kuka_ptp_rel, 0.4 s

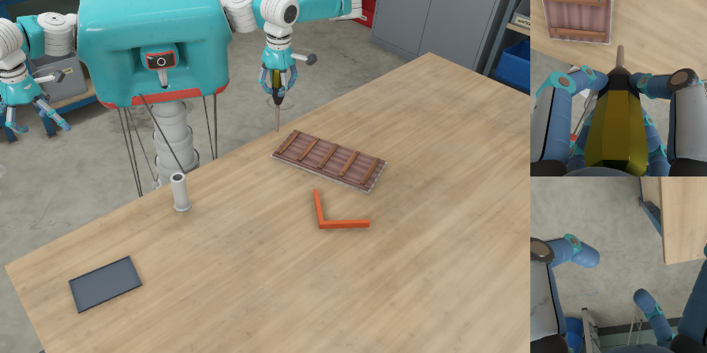R joints 82 80 -50 114 -71 105 -89, 396 -318 269, 0 0 -100, 83 -56 0, 46, tips 0 -30 111, 96 0 109, 0 29 111, -96 0 109. L joints 90 77 -59 115 -69 102 67, 396 284 266, -1 0 -100, 100 8 -1, 26, tips 0 22 120, 21 0 121, 0 -18 120, -18 0 120. Torso joints 360. Base. Camera 1381 -16 903, -71 19 -68, 26 97 0

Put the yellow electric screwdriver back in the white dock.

R: PTP_REL {A1 0.37, A2 0.14, A3 0.29, A4 0.85, A5 0.44, A6 0.03, A7 0.92}
L: PTP_REL {A1 -0.02, A2 1.14, A3 0.47, A4 1.30, A5 0.55, A6 -0.14, A7 0.31}
L: GRIP(11.8)
SET_base({forward 28.3, left -0.7, turn_left -0.12})
